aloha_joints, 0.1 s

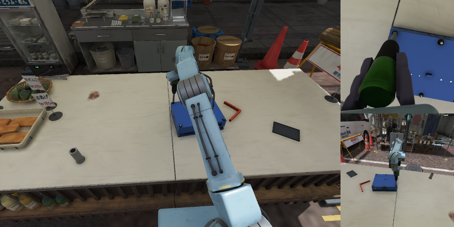R joints -14 64 -28 43 17 74 120, 808 97 255, 26 16 -95, 50 -87 0, 30. Torso joints 578. Base. Camera 20 181 806, 69 -4 -72, -6 -100 0
[-0.246, 1.121, -0.486, 0.744, 0.299, 1.296, 2.103, 0.42, 0.578, 0.000, 0.000, 0.000]

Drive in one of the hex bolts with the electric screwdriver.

[-0.228, 1.126, -0.468, 0.733, 0.307, 1.326, 2.085, 0.00, 0.578, 0.000, 0.000, 0.000]
